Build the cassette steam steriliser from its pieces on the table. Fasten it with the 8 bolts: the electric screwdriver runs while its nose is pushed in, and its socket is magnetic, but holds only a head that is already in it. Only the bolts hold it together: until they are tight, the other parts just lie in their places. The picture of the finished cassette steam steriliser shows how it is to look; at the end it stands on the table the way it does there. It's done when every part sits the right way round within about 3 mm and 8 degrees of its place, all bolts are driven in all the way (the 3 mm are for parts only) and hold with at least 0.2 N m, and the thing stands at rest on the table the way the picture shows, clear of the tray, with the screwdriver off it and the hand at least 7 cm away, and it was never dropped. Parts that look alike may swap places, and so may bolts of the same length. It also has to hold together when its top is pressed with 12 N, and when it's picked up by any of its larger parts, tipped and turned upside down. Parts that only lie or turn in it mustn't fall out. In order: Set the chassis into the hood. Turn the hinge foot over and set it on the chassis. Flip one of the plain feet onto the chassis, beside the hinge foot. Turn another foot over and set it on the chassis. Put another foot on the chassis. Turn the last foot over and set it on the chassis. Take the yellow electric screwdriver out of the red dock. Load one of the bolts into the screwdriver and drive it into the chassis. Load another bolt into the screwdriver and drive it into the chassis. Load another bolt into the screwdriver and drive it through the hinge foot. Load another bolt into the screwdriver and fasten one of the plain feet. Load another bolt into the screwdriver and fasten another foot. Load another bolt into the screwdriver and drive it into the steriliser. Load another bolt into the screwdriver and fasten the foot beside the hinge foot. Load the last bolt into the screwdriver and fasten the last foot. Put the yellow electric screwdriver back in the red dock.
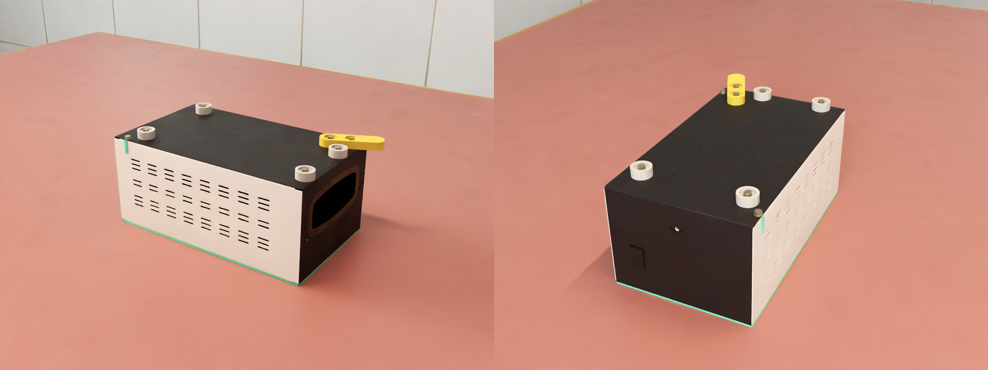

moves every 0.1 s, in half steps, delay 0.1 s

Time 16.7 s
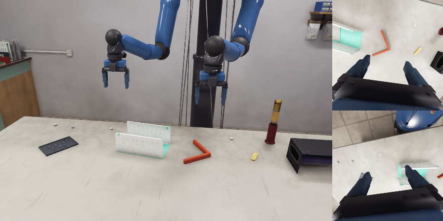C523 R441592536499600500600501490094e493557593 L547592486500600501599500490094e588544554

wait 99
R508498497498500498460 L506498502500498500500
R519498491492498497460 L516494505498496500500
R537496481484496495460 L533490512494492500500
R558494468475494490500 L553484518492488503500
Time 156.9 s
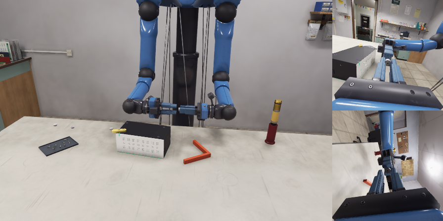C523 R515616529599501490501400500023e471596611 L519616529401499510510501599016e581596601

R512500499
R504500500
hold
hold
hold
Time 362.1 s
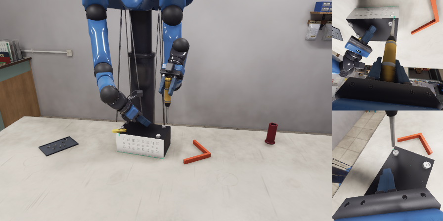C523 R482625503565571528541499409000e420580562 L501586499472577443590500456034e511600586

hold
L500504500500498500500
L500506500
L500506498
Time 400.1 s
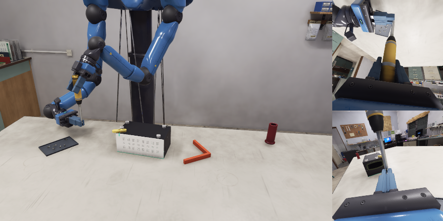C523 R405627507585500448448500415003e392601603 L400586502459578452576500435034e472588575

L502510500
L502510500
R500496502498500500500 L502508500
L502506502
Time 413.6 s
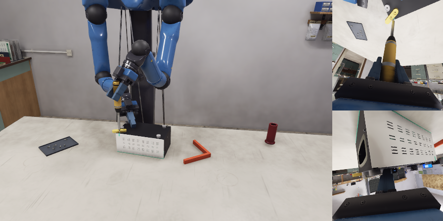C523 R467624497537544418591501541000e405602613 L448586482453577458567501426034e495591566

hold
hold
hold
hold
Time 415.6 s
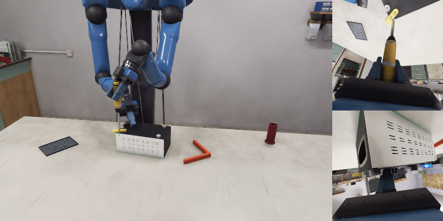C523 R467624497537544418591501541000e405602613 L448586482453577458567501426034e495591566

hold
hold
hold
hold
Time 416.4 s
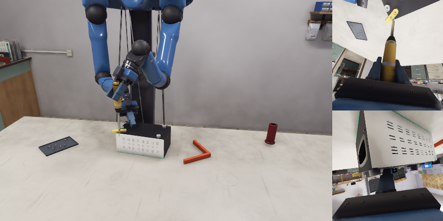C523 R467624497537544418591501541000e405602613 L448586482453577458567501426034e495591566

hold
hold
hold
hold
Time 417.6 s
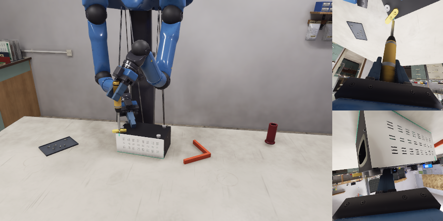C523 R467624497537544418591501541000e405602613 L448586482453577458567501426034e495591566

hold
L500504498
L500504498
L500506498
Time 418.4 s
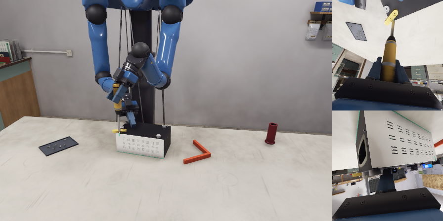C523 R467624497537544418591501541000e405602613 L448588481453577458567501426034e495591567

hold
hold
hold
hold
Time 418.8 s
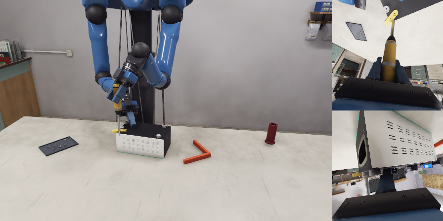C523 R467624497537544418591501541000e405602613 L448588481453577458567501426034e495591567

hold
hold
L500500498
hold
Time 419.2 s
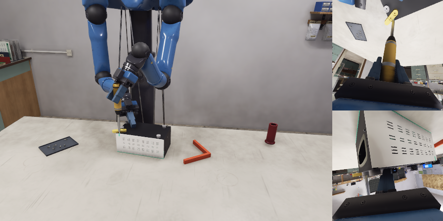C523 R467624497537544418591501541000e405602613 L448588481453577458567501426034e495591567

L500502498
L500504500
L500504498
L500502496
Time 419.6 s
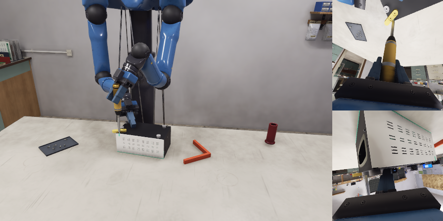C523 R467624497537544418591501541000e405602613 L448589481453577458567501426034e495592567

L500500494
L502500496
L504500500
L502500502
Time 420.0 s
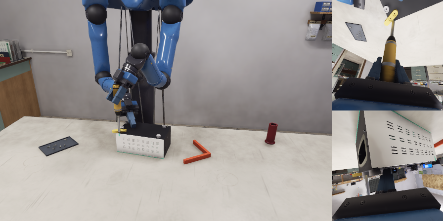C523 R467624497537544418591501541000e405602613 L448589481453578459567501426034e495591567

L500500504
L498502502
L496502500
L496502496500500500500
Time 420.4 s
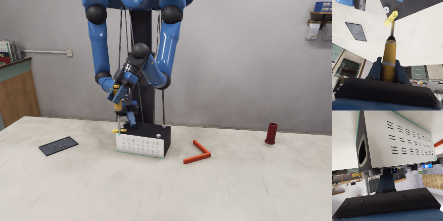C523 R467624497537544418591501541000e405602613 L448589482453577458567500426034e495592568

L498502494
L500502494
L504502494
L504502498
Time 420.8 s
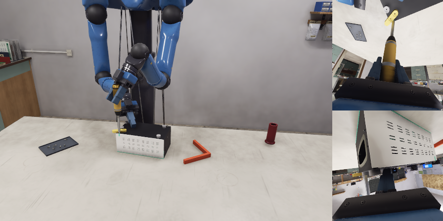C523 R467624497537544418591501541000e405602613 L447590481453578458567501426034e495591567

L504502500
L502502500
L498502500
hold
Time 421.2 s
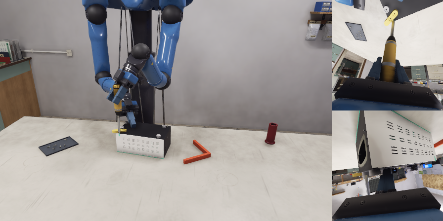C523 R467624497537544418591501541000e405602613 L448589481452577458567501426034e495592568

L498502498
L500502496
hold
hold
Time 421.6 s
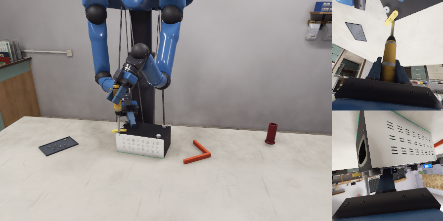C523 R467624497537544418591501541000e405602613 L448589481453577458567501426034e495592568

hold
hold
hold
hold
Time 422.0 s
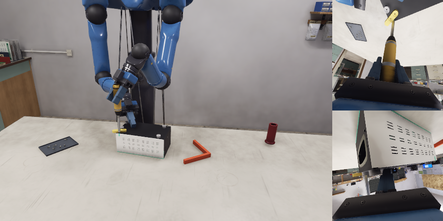C523 R467624497537544418591501541000e405602613 L448589481453577458567501426034e495592567

hold
L498506498
L498508498
hold
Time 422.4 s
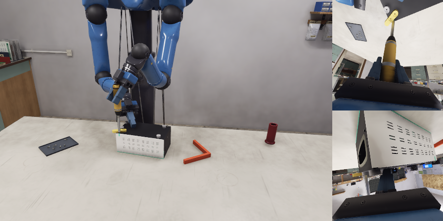C523 R467624497537544418591501541000e405602613 L448590481453577458567501426034e495592568

L500508498
hold
hold
hold
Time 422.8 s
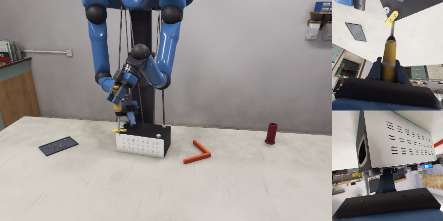C523 R467624497537544418591501541000e405602613 L448590482453577458567500426034e495592568

hold
hold
hold
hold
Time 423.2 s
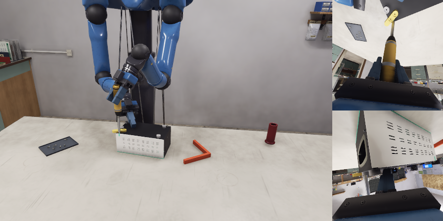C523 R467624497537544418591501541000e405602613 L448590482453577458567500426034e495592568

hold
L498508498
hold
R500516500
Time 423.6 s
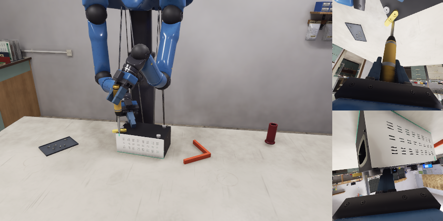C523 R467624497537544418591501541000e405602613 L448590482453577458567500426034e495592568

hold
R498516500
L500506496
L500502496
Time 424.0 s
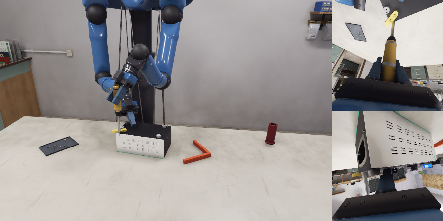C523 R467624497537544418591501541000e405602613 L447590482453577458567500426034e495592568

L500498498
L500498498
hold
hold
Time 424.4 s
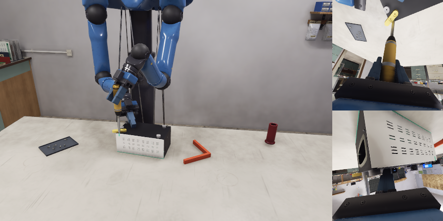C523 R467624497537544418591501541000e405602613 L448590482453577458567500426034e495592568

hold
hold
hold
hold
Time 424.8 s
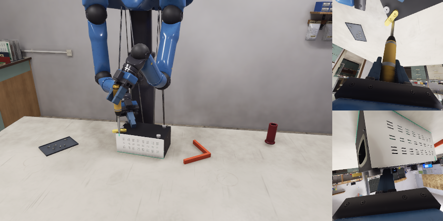C523 R467624497537544418591501541000e405602613 L448590481453577458567501426034e495592568

hold
hold
L500502498
L500506498
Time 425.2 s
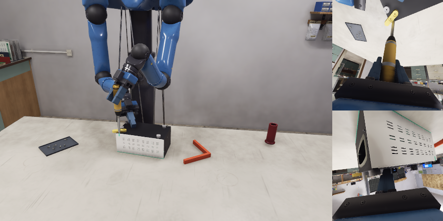C523 R467624497537544418591501541000e405602613 L448590481453577458567501426034e495592568

L500508498
L500510498
hold
hold
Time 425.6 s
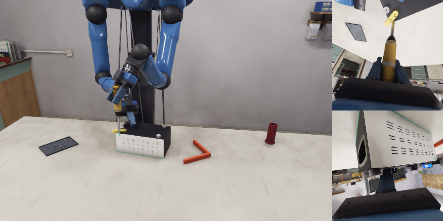C523 R467624497537544418591501541000e405602613 L448590482453577458567500426034e495592568

hold
L500508496
hold
hold
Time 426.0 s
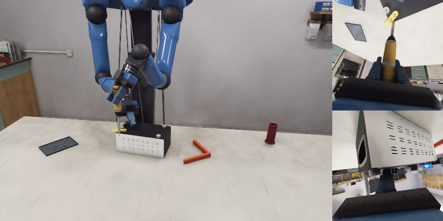C523 R467624497537544418591501541000e405602613 L447590482453577458567500426034e495592568

L500510498
R498518500
hold
hold
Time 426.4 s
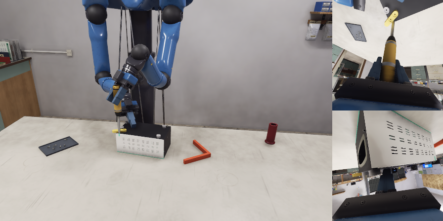C523 R467624497537544418591501541000e405602613 L448590482453577458567500426034e495592568

hold
hold
hold
L500510496
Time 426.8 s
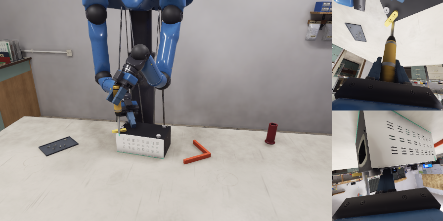C523 R467624497537544418591501541000e405602613 L448590482453577458567500426034e495592568

hold
hold
hold
hold
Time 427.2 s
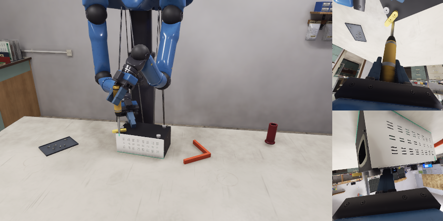C523 R467624497537544418591501541000e405602613 L448591482453577458567500426034e495592568

L500510496
hold
hold
hold
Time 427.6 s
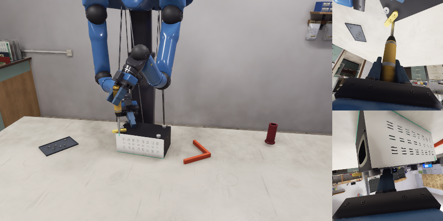C523 R467624497537544418591501541000e405602613 L447591482453577458567501426034e495592568

hold
hold
hold
hold
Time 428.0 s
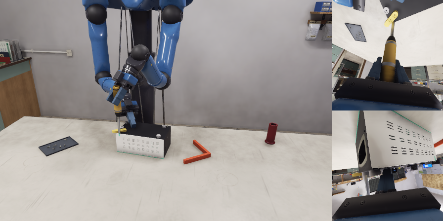C523 R467624497537544418591501541000e405602613 L448591482453577458567501426034e495592568

hold
L500510498
hold
hold
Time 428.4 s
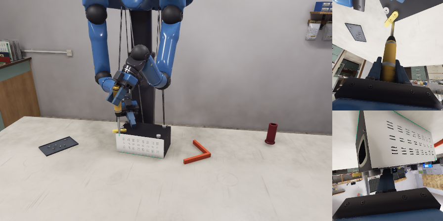C523 R467624497537544418591501541000e405602613 L447591482453577458567500426034e495592568

hold
L500510496
hold
hold
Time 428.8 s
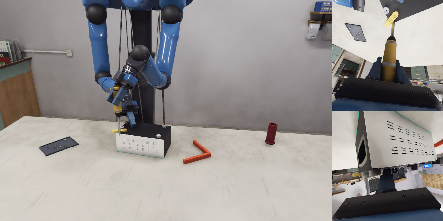C523 R467624497537544418591501541000e405602613 L448591482453577458567500426034e495592568

hold
L498508496
hold
hold
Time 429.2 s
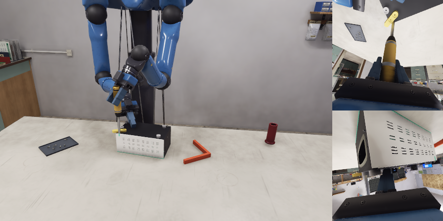C523 R467624497537544418591501541000e405602613 L447591481453577458567500426034e495592568

hold
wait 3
L500502496
L500496496
L500490496
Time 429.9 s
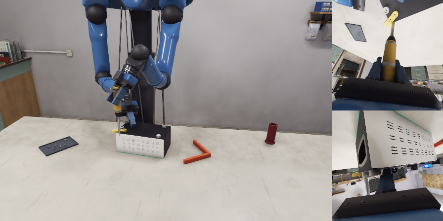C523 R467624497537544418591501541000e405602613 L447591481453578458567500426034e495592568

L500482498
L500474498
R498516504 L500478500
hold
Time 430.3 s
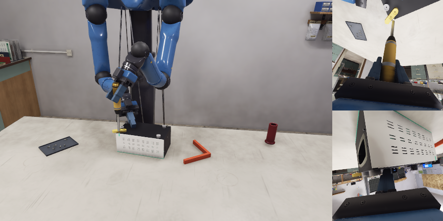C523 R467624497537544418591501541000e405602613 L447587481453577458567500426034e495591567

L500498498
hold
hold
hold
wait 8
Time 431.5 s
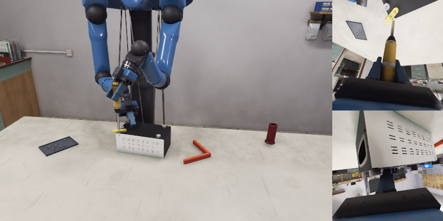C523 R467624497537544418591501541000e405602613 L447586481453577458567500426034e495591566

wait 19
R498512504
R495506510
R487492515504502500500
R475476518504504500514
R459458513504510498509
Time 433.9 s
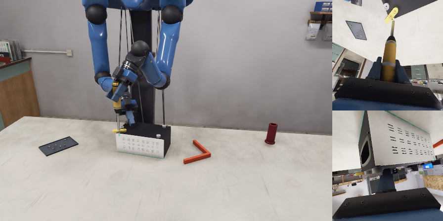C523 R465623499536546419591500540000e404603615 L447587481453577458567501426034e495591566

R442454508506516494500
R426456499507522491500
R413460488509528491500
R405468485511532489500
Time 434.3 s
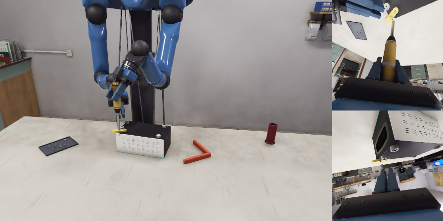C523 R450613500527548417596493527008e401603619 L447586481453577458567500426034e495591566

R401476483511532489500
R397488485513534491500
R397498487515536491500
R397502487515536491500
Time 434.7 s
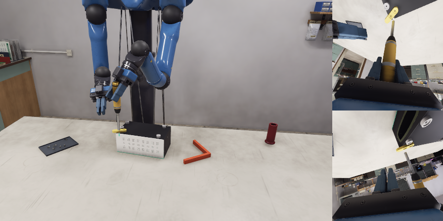C523 R428609496510555417599484502008e402603618 L447587481453577458567501426034e495591566

R397502487517538491500
R399504489517538491500
R399508491517538491500
R405522494521536491500
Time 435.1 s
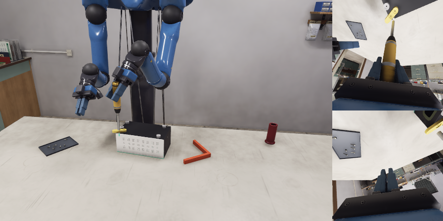C523 R405610494493565425594478472008e402602612 L447587481453577458567501426034e495591566

R416534496527534490500
R424552497531534490500
R430570499537534491500
R434578503541532491500
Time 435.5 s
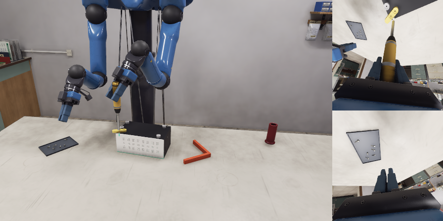C523 R387620492481581444581480444008e401601601 L447587481453577458567500426034e495591566

R438578506541530489500
R450572505537526491500
R462564503530520494500
R476554502520514497500
